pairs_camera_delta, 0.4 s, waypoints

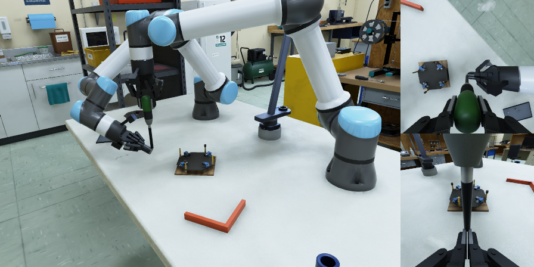R -205 56 1105, 86 50 11, -11 39 -92, 2. L -188 -111 1033, 4 92 38, -98 -4 20, 36. Camera 1295, -5 -92 -38

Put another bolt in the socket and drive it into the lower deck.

R: position x=+0 y=+0 z=+0 rotation rx=+0.0 ry=-0.1 rz=+0.0 grip=-1 | L: position x=+0 y=+0 z=-1 rotation rx=+0.8 ry=+19.6 rz=+8.0 grip=-10
